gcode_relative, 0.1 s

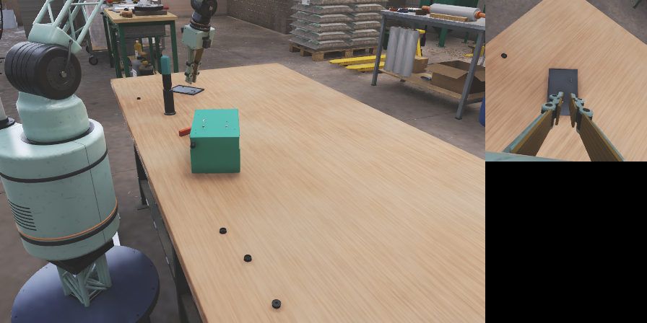R 814 94 65, 3 28 -96, 100 -8 1, 17. Base. Camera -607 -960 538, 78 43 -46, 48 -88 0

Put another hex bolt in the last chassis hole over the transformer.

G91 G1 X2.0 Y-1.0 Z-0.8 A-0.1 B0.0 C4.0 S17.2
